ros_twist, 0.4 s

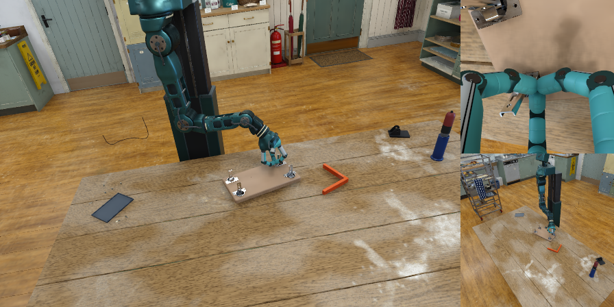R 126 400 38, 3 20 -98, -29 -93 -21, 0, tips 0 -8 136, 7 4 136, -8 5 136. Base. Camera 1237 426 870, -81 -16 -56, -12 99 -11

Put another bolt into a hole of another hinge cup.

twist: {linear: {x: -0.003, y: 0.002, z: -0.004}, angular: {x: 0.00, y: 0.00, z: 0.00}}
gripper: {position: 0.000}
thumb: {thumb_x: 0.000, thumb_y: 0.000, thumb_z: 0.000}
index: {index_x: 0.000, index_y: 0.000, index_z: 0.000}
middle: {middle_x: 0.000, middle_y: 0.000, middle_z: 0.000}
cmd_vel: {linear: {x: 0.000, y: 0.000}, angular: {z: 0.000}}
